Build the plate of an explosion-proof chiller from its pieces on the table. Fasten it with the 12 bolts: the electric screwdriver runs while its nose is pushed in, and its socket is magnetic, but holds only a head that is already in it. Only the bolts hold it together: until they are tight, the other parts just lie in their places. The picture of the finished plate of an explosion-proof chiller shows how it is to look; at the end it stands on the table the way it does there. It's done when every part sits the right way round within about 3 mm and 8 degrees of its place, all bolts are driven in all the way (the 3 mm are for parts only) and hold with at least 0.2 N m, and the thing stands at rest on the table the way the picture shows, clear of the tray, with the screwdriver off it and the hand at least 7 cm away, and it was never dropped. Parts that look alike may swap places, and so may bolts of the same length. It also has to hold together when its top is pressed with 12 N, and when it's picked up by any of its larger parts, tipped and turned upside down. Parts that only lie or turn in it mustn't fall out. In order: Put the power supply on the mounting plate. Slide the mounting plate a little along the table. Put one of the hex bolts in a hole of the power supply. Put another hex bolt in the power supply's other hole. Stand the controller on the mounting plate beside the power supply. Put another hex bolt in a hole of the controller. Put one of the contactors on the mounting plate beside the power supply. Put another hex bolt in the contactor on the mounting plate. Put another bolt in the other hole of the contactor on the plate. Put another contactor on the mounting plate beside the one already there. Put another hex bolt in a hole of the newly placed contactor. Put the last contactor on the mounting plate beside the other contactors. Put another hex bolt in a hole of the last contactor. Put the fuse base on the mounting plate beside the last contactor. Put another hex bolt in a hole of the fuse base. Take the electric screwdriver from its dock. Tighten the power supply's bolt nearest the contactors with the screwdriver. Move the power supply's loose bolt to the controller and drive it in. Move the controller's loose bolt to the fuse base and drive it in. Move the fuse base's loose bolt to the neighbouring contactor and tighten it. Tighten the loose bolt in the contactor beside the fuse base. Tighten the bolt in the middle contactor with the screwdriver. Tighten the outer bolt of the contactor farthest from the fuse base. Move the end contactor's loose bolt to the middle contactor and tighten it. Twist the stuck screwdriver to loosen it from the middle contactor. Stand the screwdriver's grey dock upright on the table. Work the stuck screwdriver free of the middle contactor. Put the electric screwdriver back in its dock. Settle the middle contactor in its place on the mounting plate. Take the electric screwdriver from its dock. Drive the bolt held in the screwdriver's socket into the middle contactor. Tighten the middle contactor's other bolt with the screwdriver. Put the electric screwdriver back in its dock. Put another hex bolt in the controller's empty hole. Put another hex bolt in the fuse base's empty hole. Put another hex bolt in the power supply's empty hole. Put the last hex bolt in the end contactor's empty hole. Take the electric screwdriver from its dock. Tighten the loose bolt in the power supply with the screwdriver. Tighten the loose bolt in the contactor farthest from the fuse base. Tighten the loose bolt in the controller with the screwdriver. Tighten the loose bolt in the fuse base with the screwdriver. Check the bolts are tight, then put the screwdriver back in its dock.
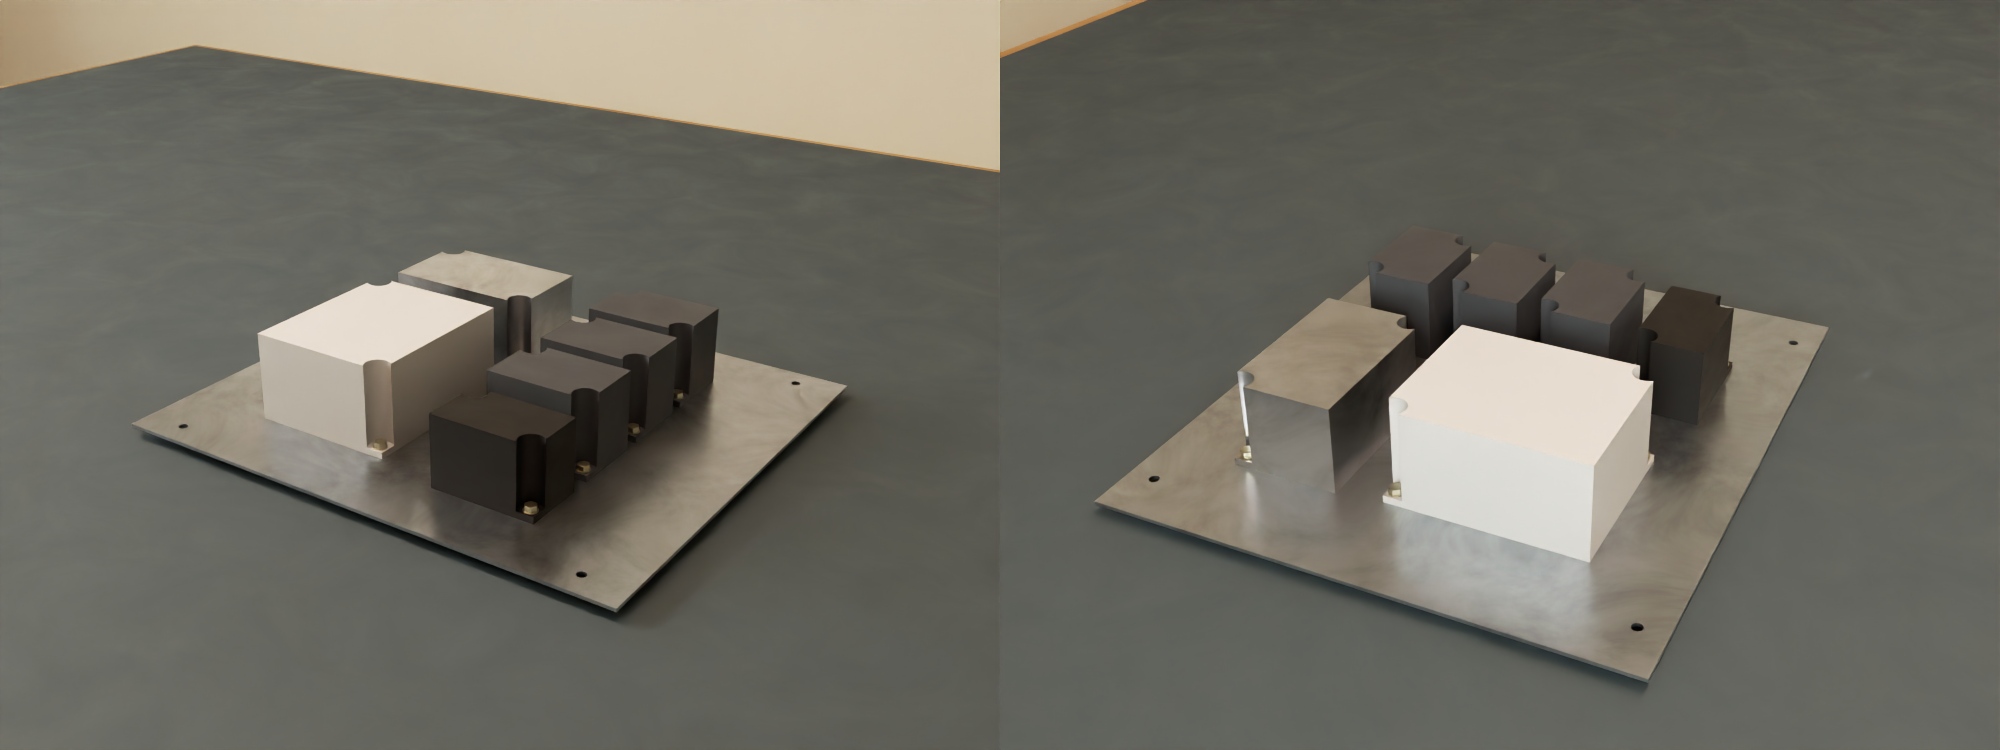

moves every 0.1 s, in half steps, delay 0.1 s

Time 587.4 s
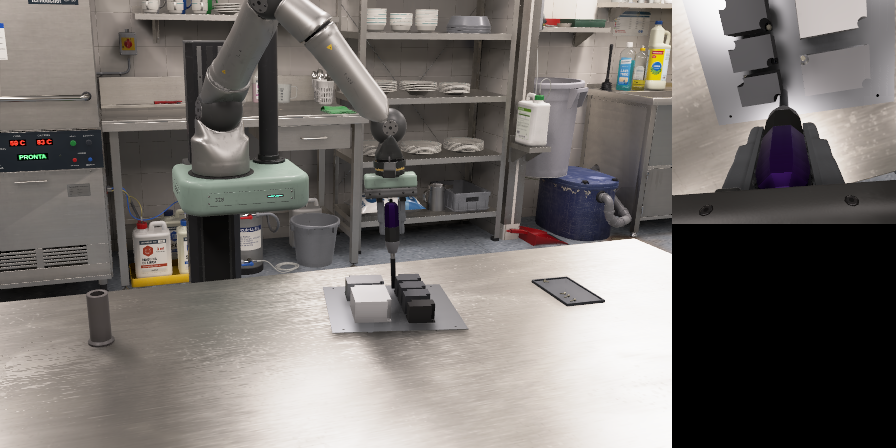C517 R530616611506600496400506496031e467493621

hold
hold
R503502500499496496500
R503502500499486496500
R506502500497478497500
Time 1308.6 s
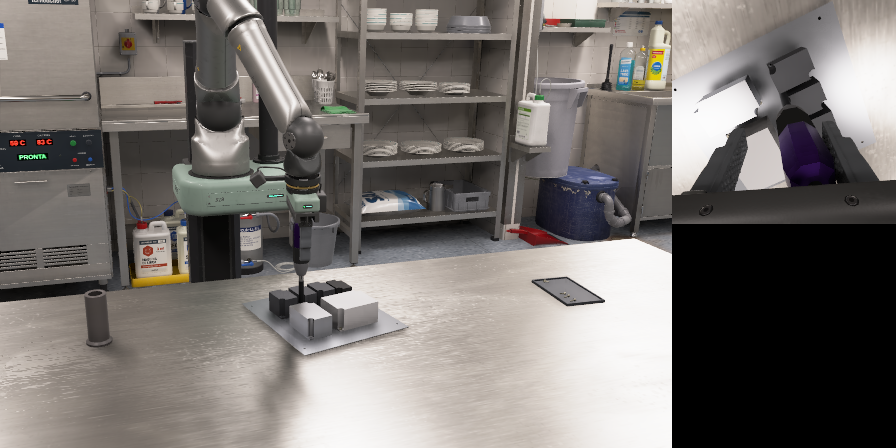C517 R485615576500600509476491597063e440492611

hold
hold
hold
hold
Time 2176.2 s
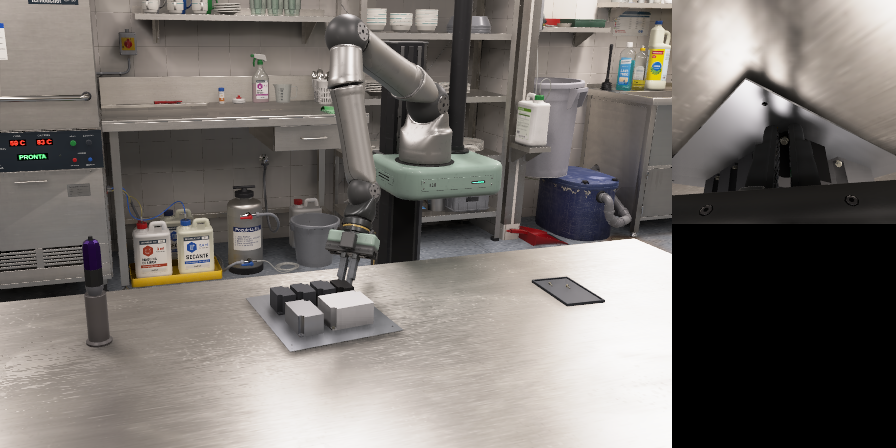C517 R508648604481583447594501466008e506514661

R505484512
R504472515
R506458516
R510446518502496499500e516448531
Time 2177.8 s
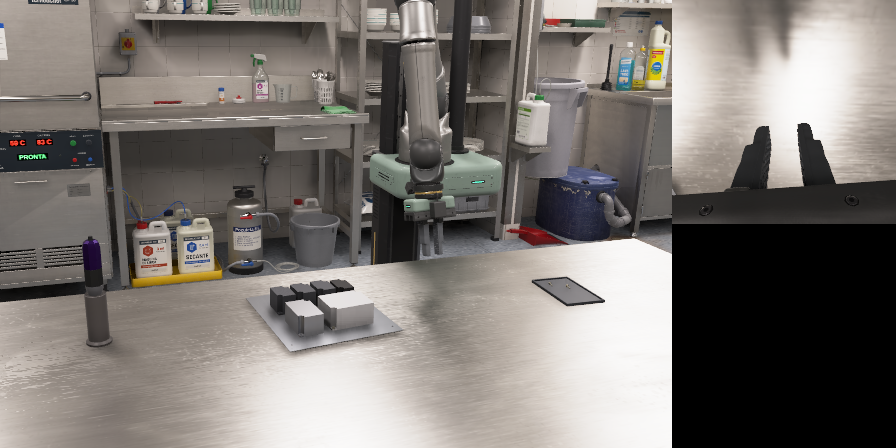C517 R563633625511598481587500550022e545489659

R597502525517450514500
R597502525516452516500
R594504528514452517500
R597504528514450517500e630512524
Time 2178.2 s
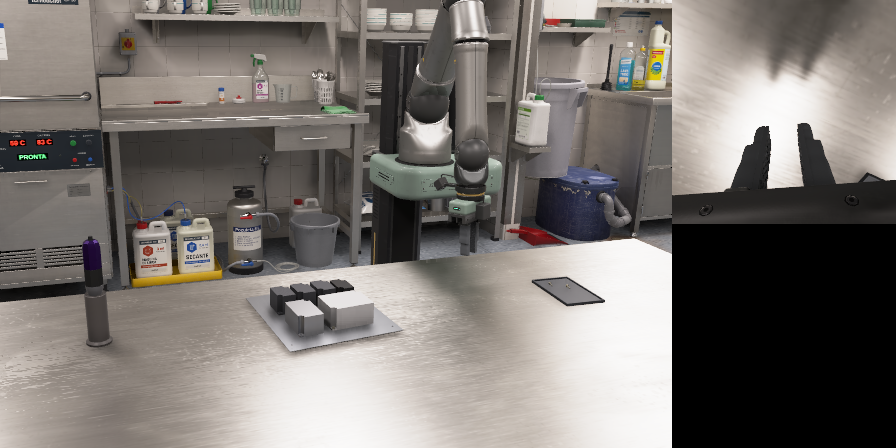C517 R584634631503600497562500579022e572489657

R599504527513450518500
R600506525510450521500
R597506525507450523500
R597504522505450522500
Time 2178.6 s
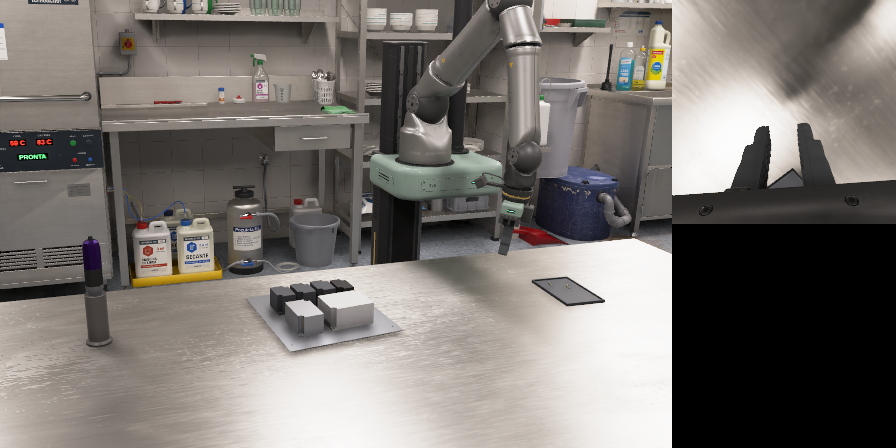C517 R608635638485599504523499597022e606494667

R599502521502450521500
R598502520501450523500
R598502520498450523500
R596502518497450521500
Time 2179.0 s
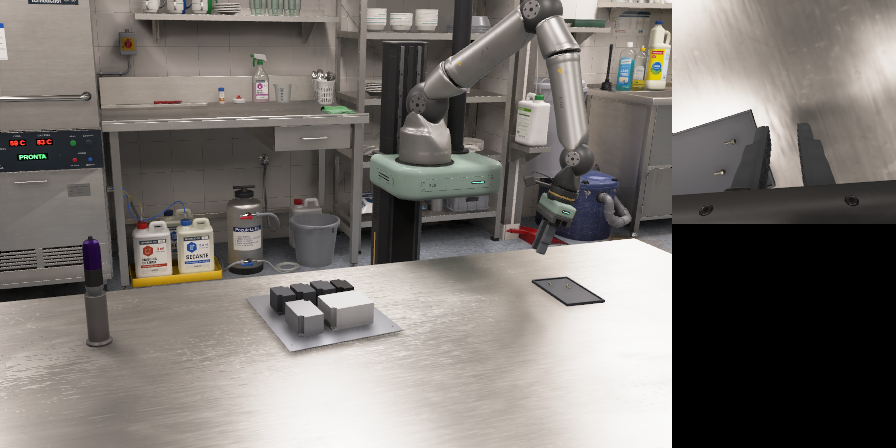C517 R630636643468595496484499599022e626500679

R598502517494450521500
R598502517491450521500
R596502518490450519500
R599502518490450519500
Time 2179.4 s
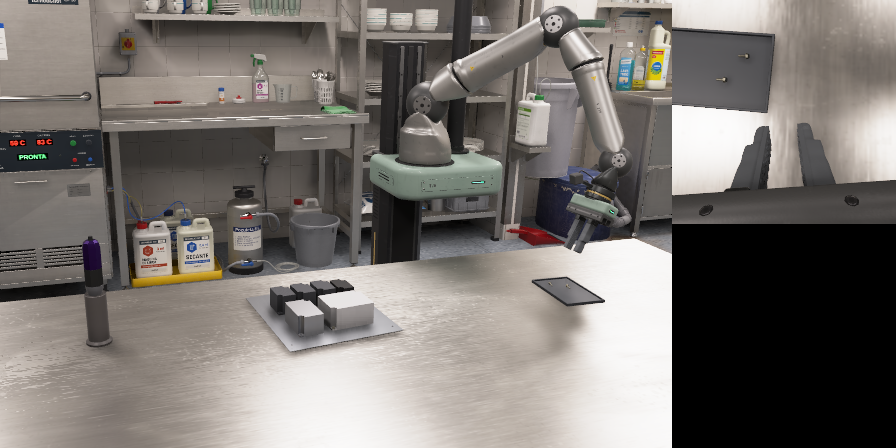C517 R648636647459589479452499588022e637507689

R602502519487452519500
R604502517484450516500
R605502516482450513500
R604502514481450511500
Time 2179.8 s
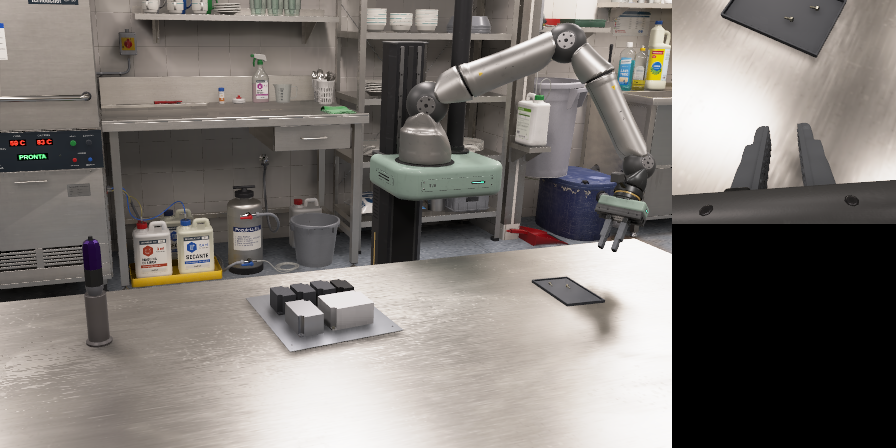C517 R670637650460580454423498563022e647517703

R605500513481450511500
R607498515479450510500
R609498515478448508500
R609500515478450505500
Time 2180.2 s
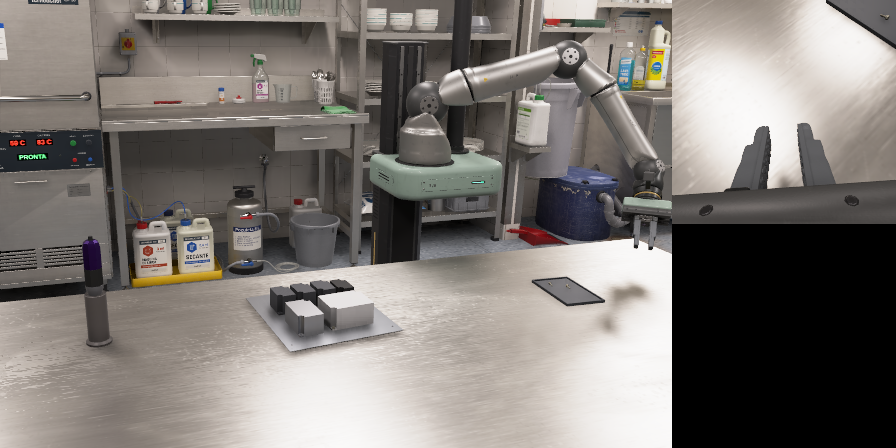C517 R696637654480566428403497525022e655530719

R608500513477450501500
R605500513479450500500
R599498515480454498500e507548549
R581500513485462497500
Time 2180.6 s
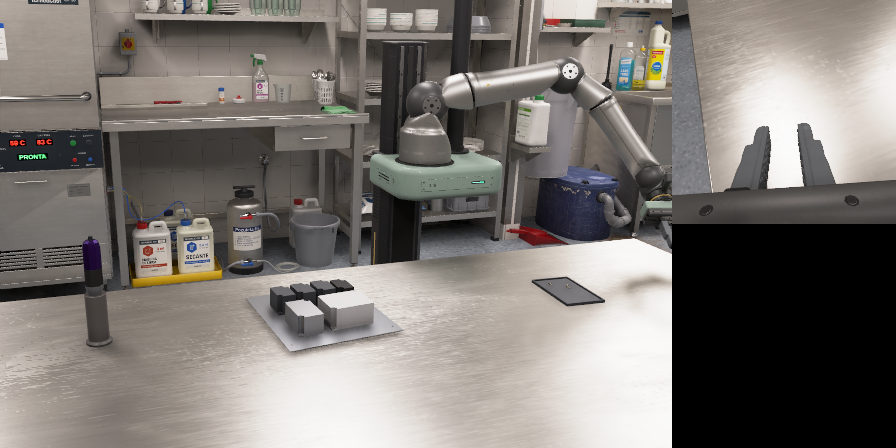C517 R717637656504555417400497493022e657539727

R556500510489474496500
R531500503493486498500
R513502500
hold
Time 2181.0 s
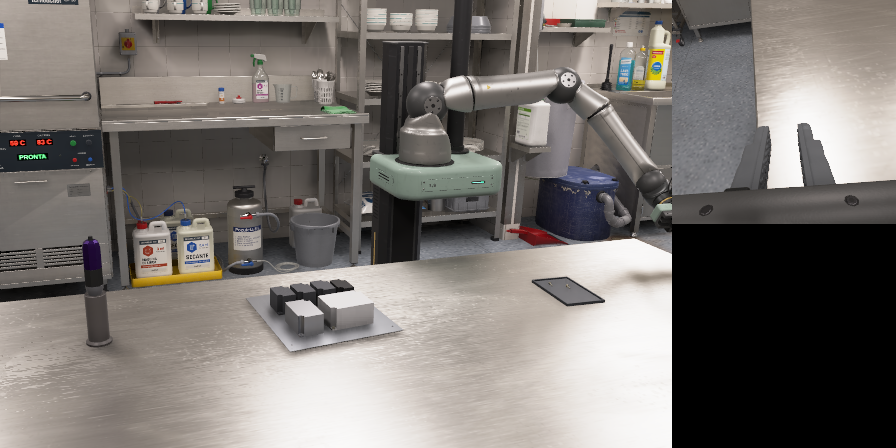C517 R728637658519549415403497477022e658546733

hold
hold
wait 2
B500497500
B500490500
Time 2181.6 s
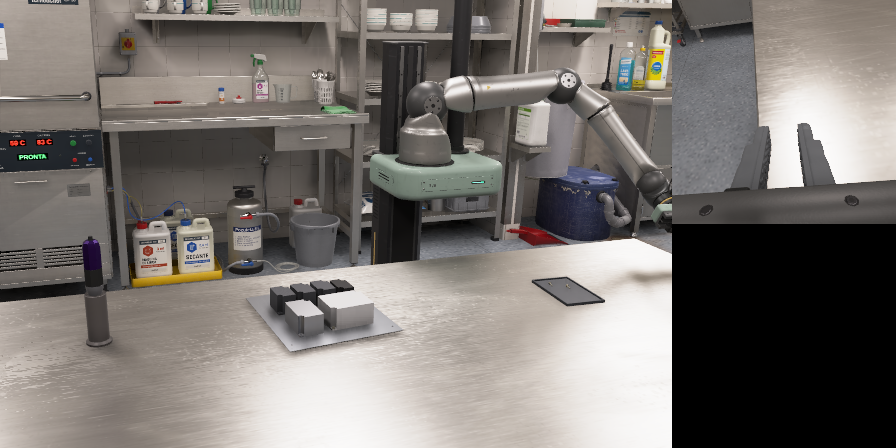C517 R728637658519549415403497477022e658546733

B500481500
B500471500
B499463500
B499456500
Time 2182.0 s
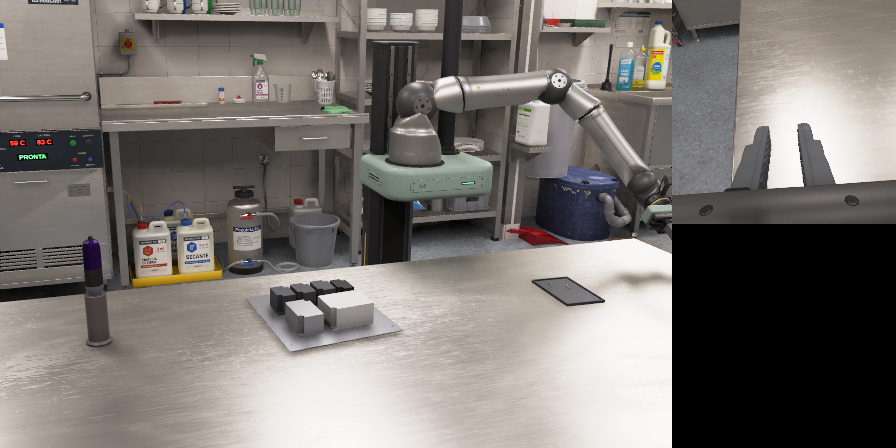C517 R718637654519549415403497477022e651546730

B500449500
B500444499
B499439499
B499436500
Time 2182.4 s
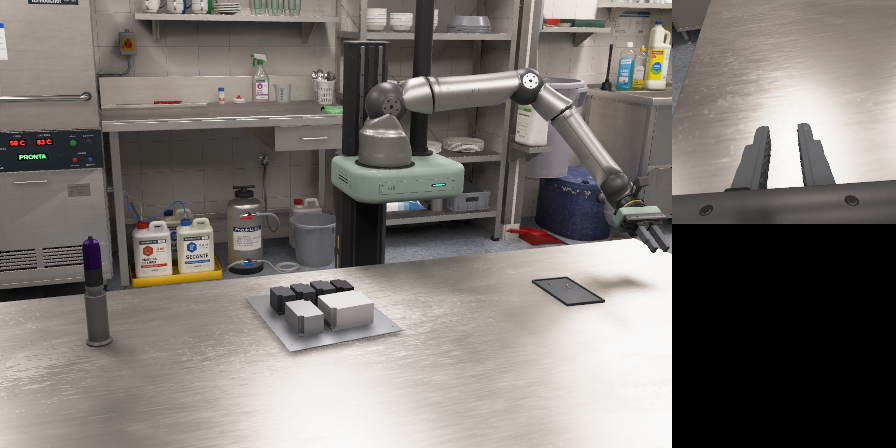C517 R692637646519549415403497477022e623546721

B500433500
B499433500
B499434500
B500435500
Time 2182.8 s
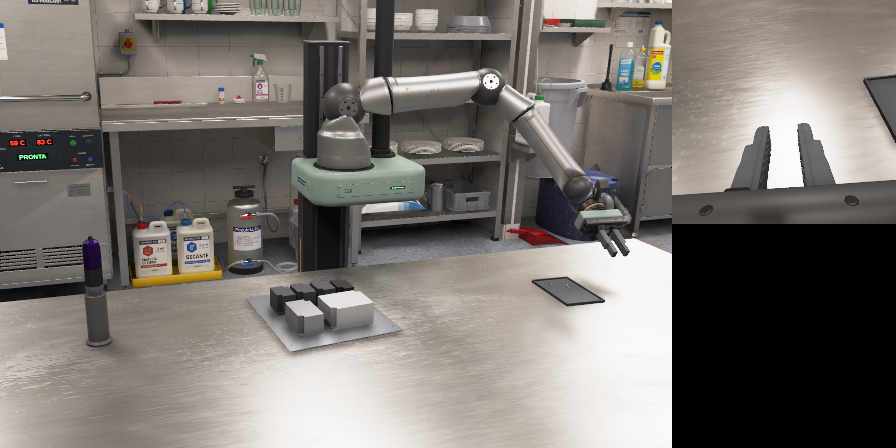C517 R667637638519549415403497477022e601546714

B500437499
B499442499
B499447500
B500453500
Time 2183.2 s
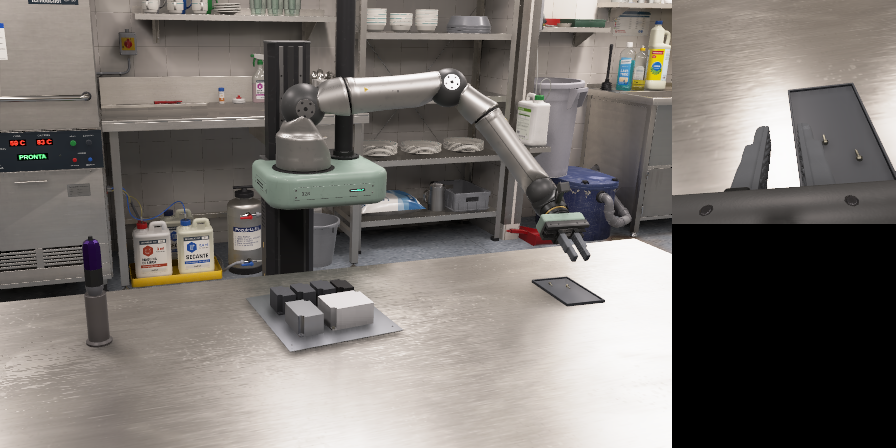C517 R641637629519549415403497477022e575546705

B500460500
B500468500
B500476500
B500485500
